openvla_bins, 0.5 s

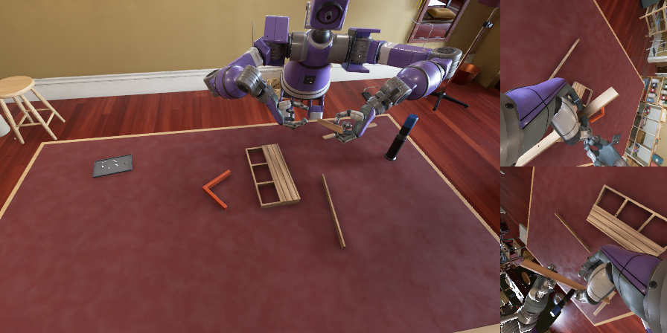R 186 -179 881, 100 2 7, -5 90 43, 28, tips 15 25 124, 23 68 126, 6 68 125, -10 40 66. L 272 -130 843, -99 3 10, -5 -97 -24, 7, tips 18 -32 107, 18 -62 108, 6 -45 62, -10 -43 56. Base. Camera 789, 2 -68 -73

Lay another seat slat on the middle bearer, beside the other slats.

128 128 128 128 128 128 73 128 128 128 128 128 128 128 128 128 128 128 128 103 117 118 165 111 143 0 128 128 128 128 128 128 128 128 128 128 128 128 128 128 128
